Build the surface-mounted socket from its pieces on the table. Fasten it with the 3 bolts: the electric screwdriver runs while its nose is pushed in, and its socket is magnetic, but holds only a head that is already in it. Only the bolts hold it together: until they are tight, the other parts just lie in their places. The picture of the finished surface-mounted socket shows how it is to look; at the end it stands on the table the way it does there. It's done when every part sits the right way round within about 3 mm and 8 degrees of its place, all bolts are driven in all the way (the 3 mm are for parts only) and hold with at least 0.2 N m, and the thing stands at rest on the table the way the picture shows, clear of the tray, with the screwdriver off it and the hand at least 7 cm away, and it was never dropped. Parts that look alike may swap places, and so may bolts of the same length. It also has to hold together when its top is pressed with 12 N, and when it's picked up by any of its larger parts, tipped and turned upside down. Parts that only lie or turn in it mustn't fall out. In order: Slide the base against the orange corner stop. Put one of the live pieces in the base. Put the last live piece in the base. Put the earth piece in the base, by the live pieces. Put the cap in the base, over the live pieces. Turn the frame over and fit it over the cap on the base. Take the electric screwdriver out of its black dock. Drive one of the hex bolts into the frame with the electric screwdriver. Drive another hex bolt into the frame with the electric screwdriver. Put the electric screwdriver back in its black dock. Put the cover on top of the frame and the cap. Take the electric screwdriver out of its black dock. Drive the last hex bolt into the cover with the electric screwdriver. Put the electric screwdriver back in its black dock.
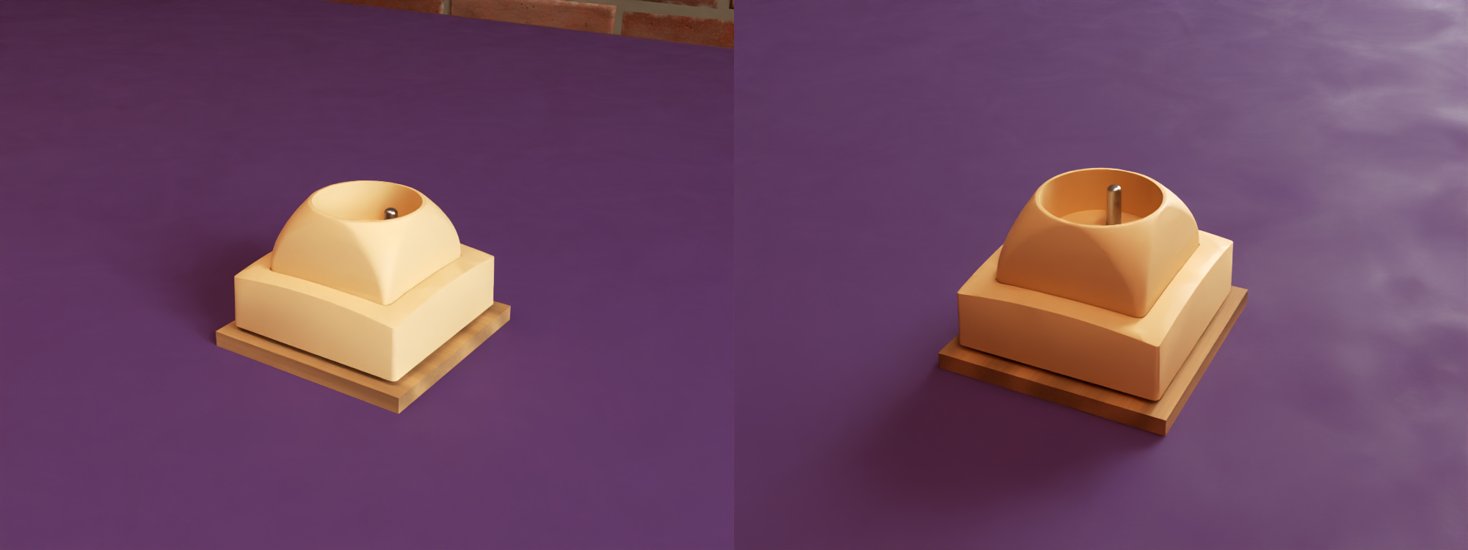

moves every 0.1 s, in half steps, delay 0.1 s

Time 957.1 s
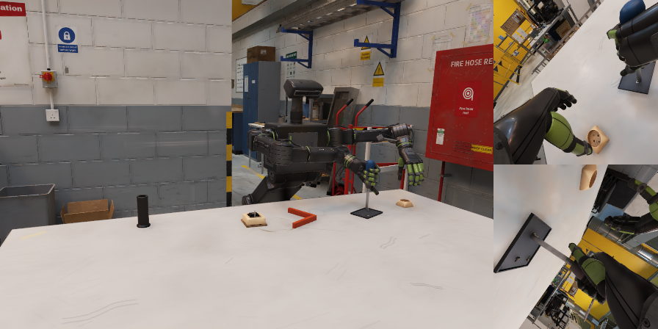C511 R621587591488527405598517492000t567596579i521537582m505529570r489527566l473539574e534559610 L668589621501600500491500600085t515503625i521403625m504403625r488402622l472403606e694550716

R499498498
R498492501
R498486501
R501482497
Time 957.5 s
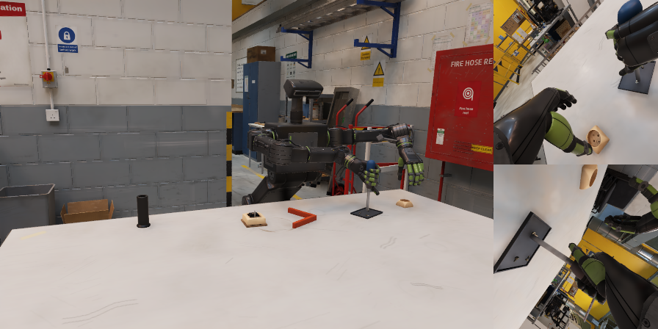C511 R621586591488527405598517492000t567596579i521537582m505529570r489527566l473539574e534559610 L668589621501600500491500600085t515503625i521403625m504403625r488402622l472403606e694550716

R505482496
R506486498
hold
hold
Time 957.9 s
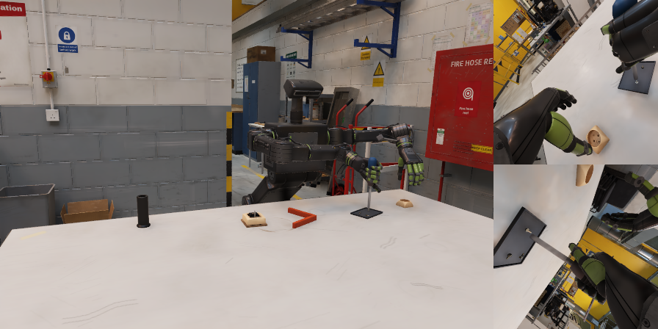C511 R623584590488527405598517492000t567596579i521537582m505529570r489527566l473539574e535558610 L668589621501600500491500600085t515503625i521403625m504403625r488402622l472403606e694550716

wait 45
R500496504
R503498507
R504500511
R506504515500502500500
